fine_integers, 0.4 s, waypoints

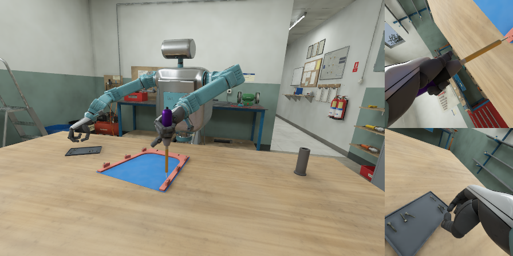R 634 -292 33, 16 24 -96, 85 -52 1, 0, tips 17 37 106, 18 57 108, 6 43 74. L 759 333 194, 71 60 -36, -63 77 4, 0, tips 65 -96 79, 21 -30 74, 5 -27 62. Base. Camera 1187 598 353, -89 -40 -24, -42 91 4
63450,-29223,3304,-25973,-14619,-3947,0,1739,3691,10606,1843,5740,10760,618,4293,7385,75861,33301,19352,-6375,18664,4934,0,6531,-9566,7922,2109,-2953,7445,529,-2718,6194,0,0,0

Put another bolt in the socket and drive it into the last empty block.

63421,-29209,3301,-25970,-14622,-3945,0,1734,3669,10574,1816,5721,10754,656,4320,7344,76061,33586,18936,-6249,18643,4951,46,6414,-9545,8045,2143,-3035,6801,554,-3226,5741,13,-55,0
